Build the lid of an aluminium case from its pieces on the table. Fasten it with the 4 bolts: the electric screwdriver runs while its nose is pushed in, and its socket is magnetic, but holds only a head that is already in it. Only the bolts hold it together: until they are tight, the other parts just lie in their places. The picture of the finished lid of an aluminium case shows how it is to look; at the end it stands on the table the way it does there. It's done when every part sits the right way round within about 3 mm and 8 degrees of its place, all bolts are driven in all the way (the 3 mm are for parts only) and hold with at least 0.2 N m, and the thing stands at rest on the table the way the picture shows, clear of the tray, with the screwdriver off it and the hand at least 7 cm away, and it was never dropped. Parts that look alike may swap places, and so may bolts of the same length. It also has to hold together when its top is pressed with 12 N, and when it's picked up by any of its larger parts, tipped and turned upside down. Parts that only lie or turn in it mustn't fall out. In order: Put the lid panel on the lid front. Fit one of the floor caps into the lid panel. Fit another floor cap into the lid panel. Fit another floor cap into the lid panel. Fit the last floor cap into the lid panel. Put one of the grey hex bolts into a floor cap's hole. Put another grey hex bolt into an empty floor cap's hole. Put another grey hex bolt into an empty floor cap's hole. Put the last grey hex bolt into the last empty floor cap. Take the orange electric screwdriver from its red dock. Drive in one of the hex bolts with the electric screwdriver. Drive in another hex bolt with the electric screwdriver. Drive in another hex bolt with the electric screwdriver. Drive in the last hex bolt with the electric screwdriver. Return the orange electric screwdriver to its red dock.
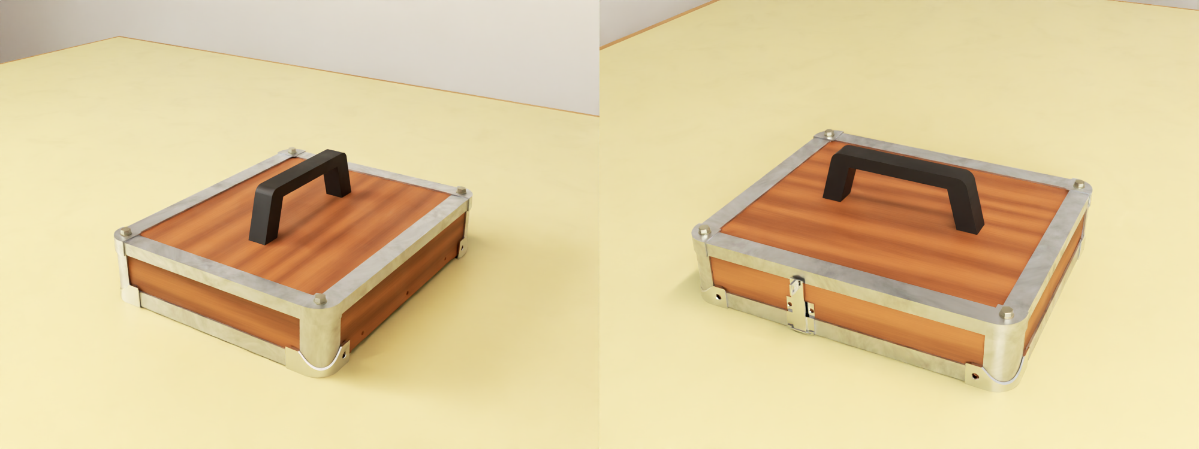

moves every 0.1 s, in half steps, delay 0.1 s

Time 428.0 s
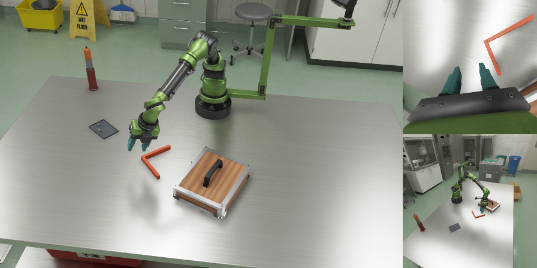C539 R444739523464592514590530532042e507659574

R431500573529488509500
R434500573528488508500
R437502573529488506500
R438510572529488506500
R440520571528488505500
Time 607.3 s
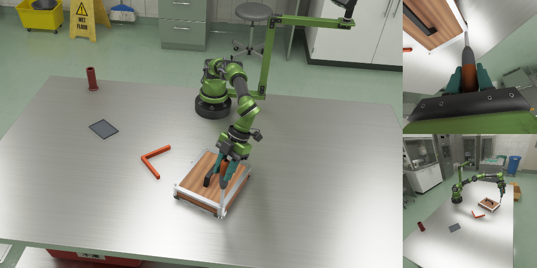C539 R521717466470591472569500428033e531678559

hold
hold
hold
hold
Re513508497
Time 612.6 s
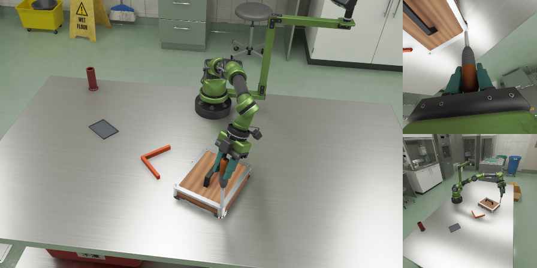C539 R521716467472592472569499428033e530677559

R503494503
R501492504
hold
hold
hold
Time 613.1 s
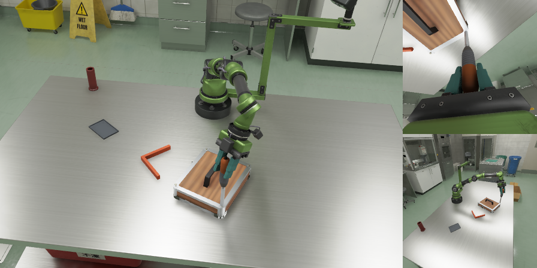C539 R521715467471591472569500428033e531678559

hold
hold
R500498500
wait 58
R500492500
R497486503
R485482510
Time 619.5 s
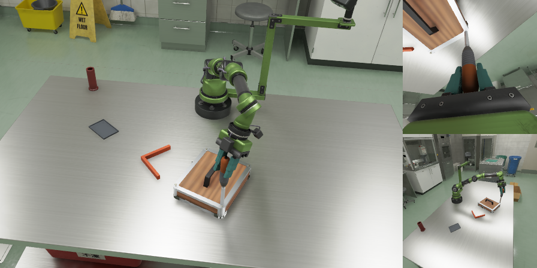C539 R521715467471591472569500428033e531678559

R470482521
R452484533
R437488544
R425494554
R421498561
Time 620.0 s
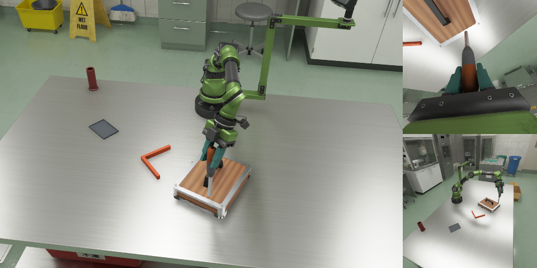C539 R509711475471591472569500428033e527665567

R416498562
R419498559
R425500551
R436498542
R455498531
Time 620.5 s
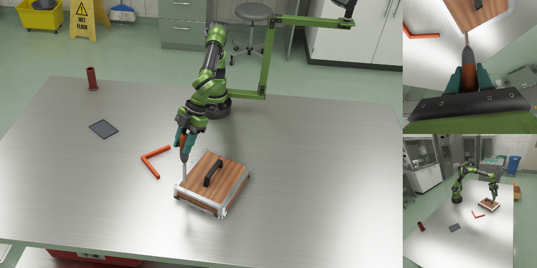C539 R487711491471591472569500428033e519652582

R473498518
R488500508
hold
hold
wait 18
R500504494
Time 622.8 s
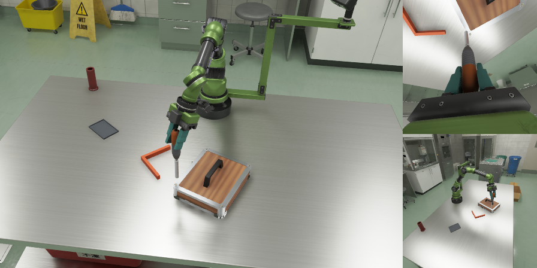C539 R482711494471591472569500428033e517650585

R498510486
R499512480
R500512479
R500512482
R498512489
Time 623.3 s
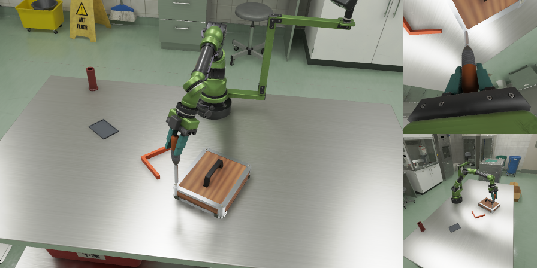C539 R482714490471591472569500428033e516652581

R499514496
hold
hold
R503512500
hold
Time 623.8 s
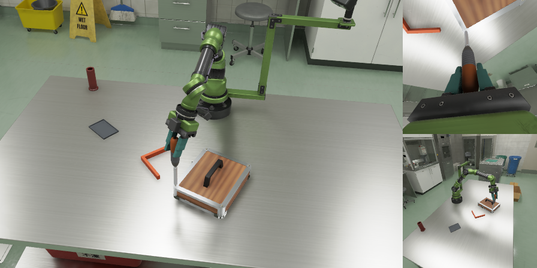C539 R481715489470591472569501428033e516653580

hold
R500510500
hold
R500512500
hold
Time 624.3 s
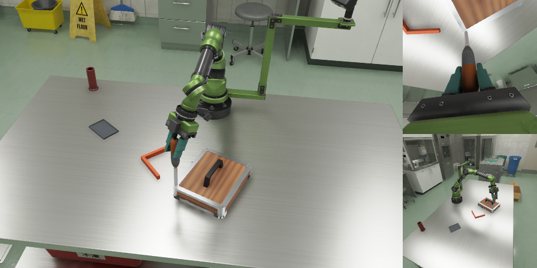C539 R481716488470591472569500428033e516654580

hold
R501512502
hold
hold
hold
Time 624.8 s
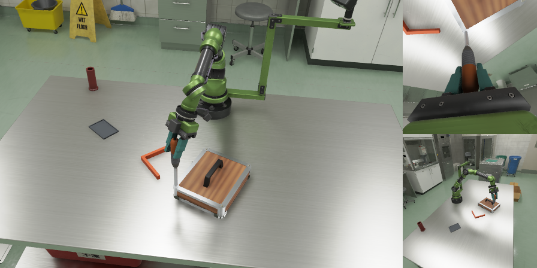C539 R481716489470591472569500428033e516654580

R501512502
hold
hold
R500512500
hold
